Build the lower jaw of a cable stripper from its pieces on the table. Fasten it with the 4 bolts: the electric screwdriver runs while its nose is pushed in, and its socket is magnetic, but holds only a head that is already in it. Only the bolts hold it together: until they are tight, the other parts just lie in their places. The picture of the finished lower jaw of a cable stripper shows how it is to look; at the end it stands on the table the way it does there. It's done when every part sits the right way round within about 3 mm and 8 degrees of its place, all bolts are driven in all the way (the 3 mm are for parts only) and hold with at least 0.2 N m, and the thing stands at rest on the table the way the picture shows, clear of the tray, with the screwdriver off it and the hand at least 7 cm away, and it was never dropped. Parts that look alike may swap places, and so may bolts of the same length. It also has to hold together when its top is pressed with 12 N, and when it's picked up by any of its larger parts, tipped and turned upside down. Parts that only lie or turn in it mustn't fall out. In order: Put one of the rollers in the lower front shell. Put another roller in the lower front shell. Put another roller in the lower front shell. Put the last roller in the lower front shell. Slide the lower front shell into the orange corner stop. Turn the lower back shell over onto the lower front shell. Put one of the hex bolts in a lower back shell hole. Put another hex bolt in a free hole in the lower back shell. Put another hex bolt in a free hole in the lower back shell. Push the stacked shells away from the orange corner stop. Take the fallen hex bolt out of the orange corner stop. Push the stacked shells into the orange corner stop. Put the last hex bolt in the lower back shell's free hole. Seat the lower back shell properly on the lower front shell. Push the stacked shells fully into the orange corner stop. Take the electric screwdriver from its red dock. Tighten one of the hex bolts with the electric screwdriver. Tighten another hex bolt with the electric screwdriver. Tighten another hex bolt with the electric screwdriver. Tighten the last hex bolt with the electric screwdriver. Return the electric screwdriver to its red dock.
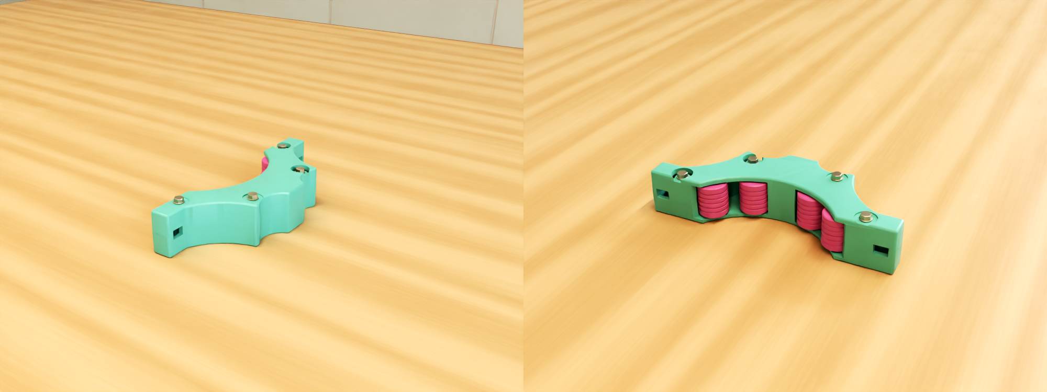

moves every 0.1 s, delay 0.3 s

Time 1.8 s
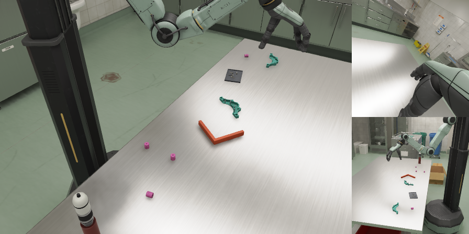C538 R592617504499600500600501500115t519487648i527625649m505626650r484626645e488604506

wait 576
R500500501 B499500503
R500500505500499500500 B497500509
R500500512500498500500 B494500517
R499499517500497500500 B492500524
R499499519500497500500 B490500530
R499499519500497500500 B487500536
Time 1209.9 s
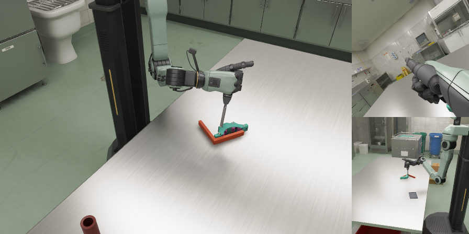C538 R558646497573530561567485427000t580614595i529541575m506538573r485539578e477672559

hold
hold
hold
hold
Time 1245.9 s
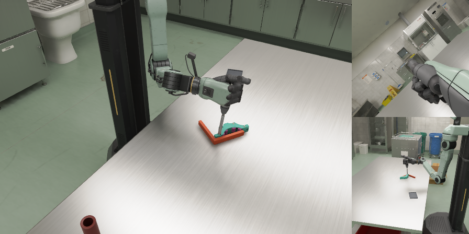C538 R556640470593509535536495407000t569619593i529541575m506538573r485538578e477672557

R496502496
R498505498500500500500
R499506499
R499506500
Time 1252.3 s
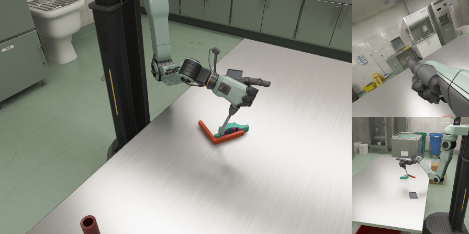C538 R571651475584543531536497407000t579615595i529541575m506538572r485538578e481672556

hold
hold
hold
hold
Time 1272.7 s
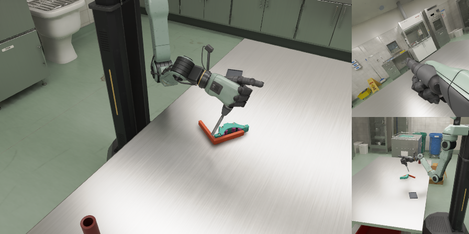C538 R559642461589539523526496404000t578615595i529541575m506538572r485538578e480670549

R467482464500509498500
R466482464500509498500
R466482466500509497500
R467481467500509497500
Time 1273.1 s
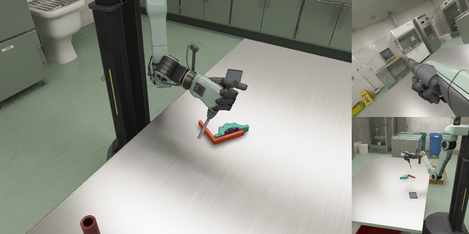C538 R545634445593534512514496401000t578615595i529541575m506538572r485538578e478668540

R467480468500509498500
R467480468499508498500
R467481467499508497500
R467481467500509497500
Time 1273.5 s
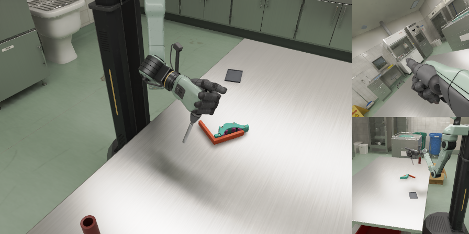C538 R530626429596529500501496400000t578615595i529541575m506538572r485538578e474664531

R466481467500509497500
R466481467499509498500
R466481466499509498500
R467482465499510497500
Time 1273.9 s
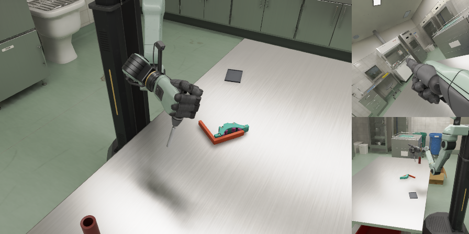C538 R516617414597523488489496401000t577615595i529541575m506538572r485538578e469659522

R468483465499510497500
R469483465499509498500
R469483465499509498500
R471484467499509498500
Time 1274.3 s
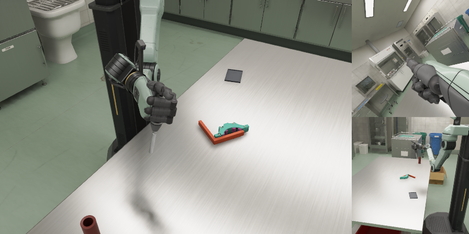C538 R501610398595517475475496403000t577615595i529541575m506538572r485538578e464653513

R474484470499508498500
R480487477500507498500
R488491485500505499500
R495495493
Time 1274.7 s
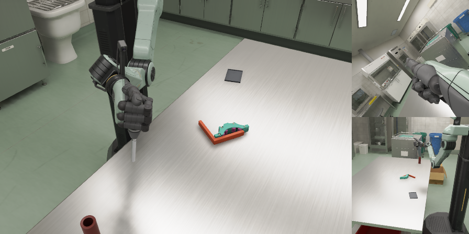C538 R488602382593513464464496407000t577615595i529541575m506538572r485538577e460645504

R499498498500502501500
hold
hold
R500499501
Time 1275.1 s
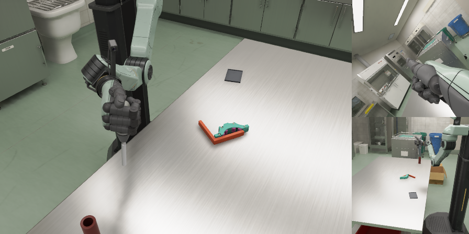C538 R484600378591511460460497408000t577615595i529541575m506538572r485538577e459643502

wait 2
R500503501
R500511501e500510500
R500518500e500519499
R500523500e500525498
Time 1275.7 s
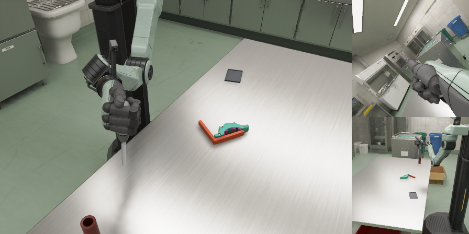C538 R484600378591511459460497409000t577615595i529541575m506538572r485538577e459643502

R501526500e500527499
R500529501e500531499
R500530501e499534497
R500529500501500501500e499535496
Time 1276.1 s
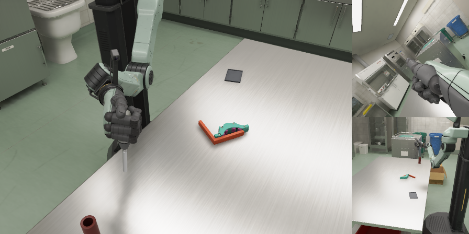C538 R484610378591511459460496409000t577615595i529541575m506538572r485538577e459653503

R500526500e499534494
R500521500e498532493
R500515500e498527493
R500507500e498519493
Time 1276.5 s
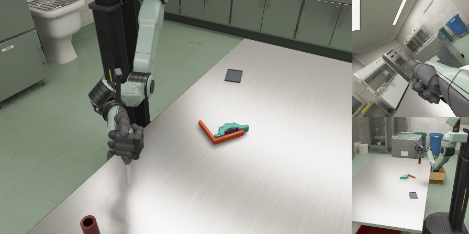C538 R484623378591511459459497409000t577615595i529541575m506538572r485538577e459664504

hold
R500498501
hold
hold
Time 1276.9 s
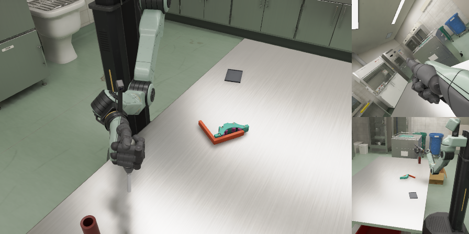C538 R484629377591511459460497409000t577615595i529541575m506538572r485538577e459671502

hold
hold
R499498500
R497495497500501500500
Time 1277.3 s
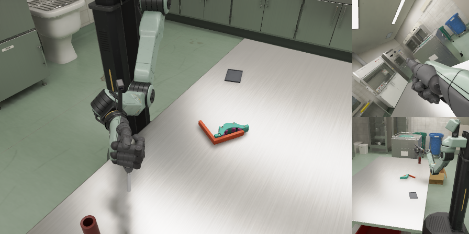C538 R484629378591511460460497409000t577615595i529541575m506538572r485538577e459671502

R493492492500502500500
R486487486500503500500
R480482480499505499500
R476479475499507498500
R473478472499508498500
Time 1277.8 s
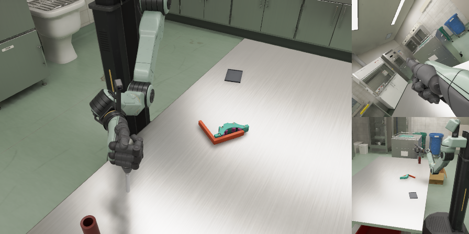C538 R482627375590510458458497409000t577615595i529541575m506538572r485538577e458668499

R471479469499508498500
R470483468499508498500
R471488469499509498500
R473493472499509498500
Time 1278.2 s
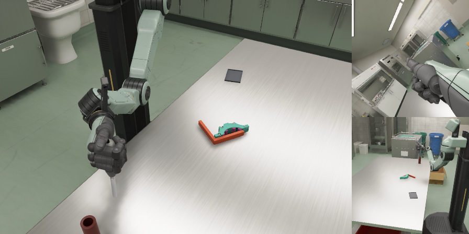C538 R471617363586506450450497414000t577615595i529541575m506538572r485538577e454657492

R479497478499507499500
R485500484500506500500
R491502491500504500500
R497502496
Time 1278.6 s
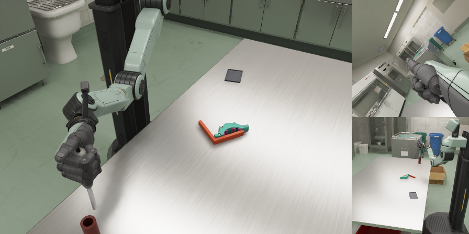C538 R458613349580501441441498420000t577615595i529541575m506538572r485538577e451646486

hold
R500499500
hold
hold
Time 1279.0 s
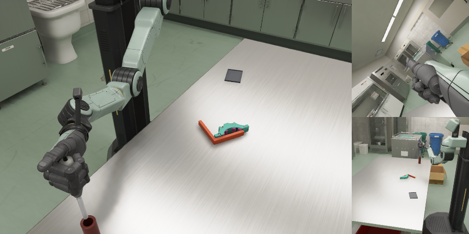C538 R455614345578500438438498422000t577615595i529541575m506538572r485538577e451644485

R500499501
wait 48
R500500500
R501502500
R501505501
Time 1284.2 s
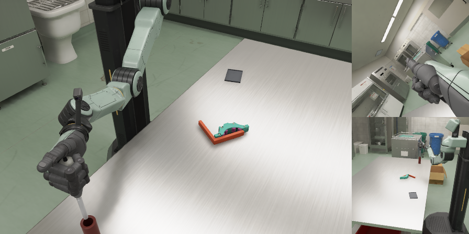C538 R455614345578500437437498422000t577615595i529541575m506538572r485538577e451644485

R501508501
R500510501
R500512500
R500513500
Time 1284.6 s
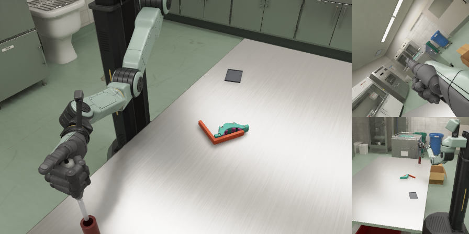C538 R455616345578500437437498422000t577615595i529541575m506538572r485538577e451645485

R501514500
R501517501
R501519501
R500520501
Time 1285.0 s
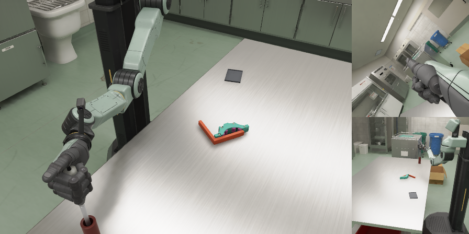C538 R455623345578500437437498422000t577615595i529541575m506538572r485538577e451647486

R499520501
R499520501
R500520501
R500519500
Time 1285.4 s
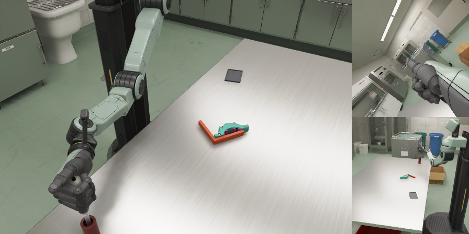C538 R456632346578500437437498422000t577615595i529541575m506538572r485538577e452650488

R500516500
R500511500
R499507500
R499503500
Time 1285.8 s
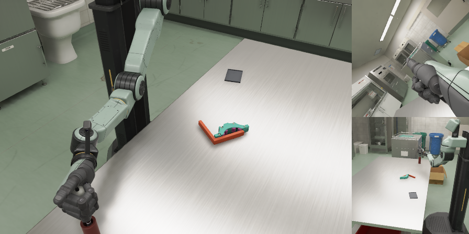C538 R455640346578500437437498422000t577615595i529541575m506538572r485538577e452651488

R500500500
hold
hold
hold
